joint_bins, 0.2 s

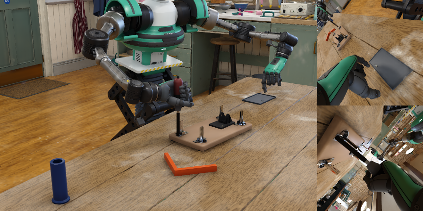R joints 79 57 -90 53 -4 77 -22, 617 -304 163, 78 62 -8, -63 76 -15, 0, tips 35 63 103, 20 37 70, 5 35 70, -10 31 65, -22 29 64. L joints 54 57 -44 86 93 -88 -77, 489 305 70, 2 18 -98, 11 98 18, 51, tips 15 -2 125, 15 -92 125, 6 -43 74, -10 -40 66, -22 -39 60. Torso joints 223. Base. Camera 1612 -1289 594, -73 60 -31, 64 77 -1

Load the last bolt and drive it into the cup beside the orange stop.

128 128 128 128 128 128 128 0 128 128 128 128 128 128 128 128 128 128 128 128 128 128 128 128 128 128 128 128 128 128 136 128 128 128 128 128 128 128 128 128 128 128 128 128 128 128 128 128 128 128
